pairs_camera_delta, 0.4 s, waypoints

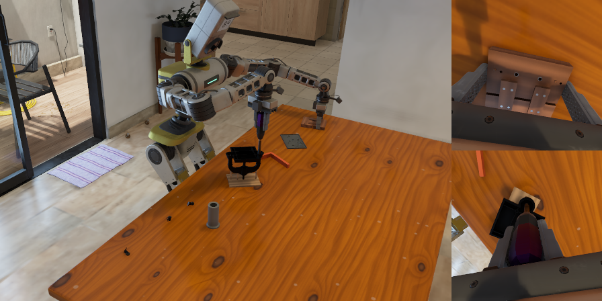R 139 -97 1763, -3 88 47, 74 33 -58, 32. L 499 -148 2375, -3 88 47, -30 44 -85, 103. Base. Camera 993, 3 -88 -47

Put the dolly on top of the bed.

R: position x=+0 y=+5 z=+3 rotation rx=+0.2 ry=-0.6 rz=-0.1 grip=-10 | L: position x=+0 y=+1 z=+0 rotation rx=+0.0 ry=+0.7 rz=-0.1 grip=-10 | base forward=+0 left=+0 turn_left=+0.0
